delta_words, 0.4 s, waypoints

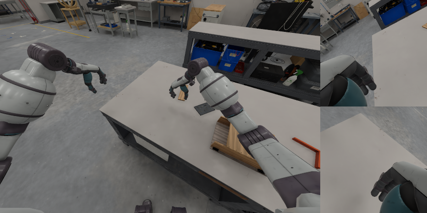R 140 543 548, 22 97 -6, -86 22 46, 67, tips 21 14 153, 30 101 154, 6 101 154. L -366 410 505, 0 100 0, -26 0 -97, 66, tips 21 -15 153, 30 -101 155, 6 -101 154. Base. Head 0 50. Camera 705, 0 77 64, 100 0 0

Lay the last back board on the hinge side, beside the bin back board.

R right 0 tipaway 0 close 1t500500500i500500500m500500500 L near 1 open 1t500500500i500500500m500500500 B547544501
